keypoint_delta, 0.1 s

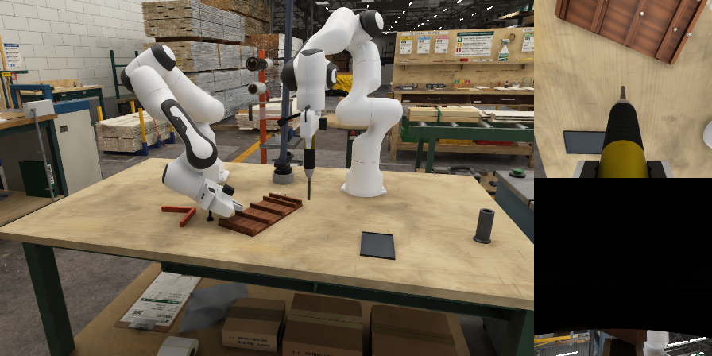R -109 498 1190, 85 51 12, -15 1 99, 0. L 136 259 1150, 0 100 -1, 25 0 97, 35. Camera 538, -1 31 95, 100 2 0

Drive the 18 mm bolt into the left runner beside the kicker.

R500506500500498501500498501 L471503543498500495502500510
